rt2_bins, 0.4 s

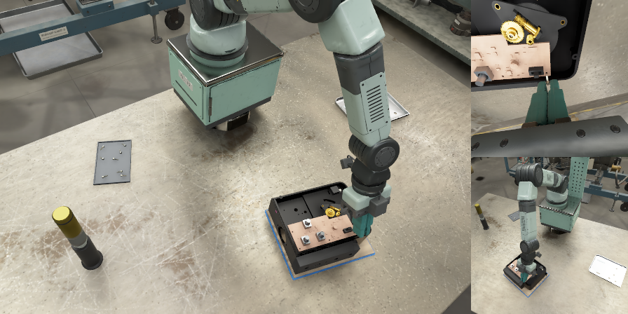R 569 4 99, 37 -6 -93, 17 99 0, 6. Camera 662 -489 829, -46 40 -80, 57 82 8

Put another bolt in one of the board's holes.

0 128 128 126 128 128 128 255
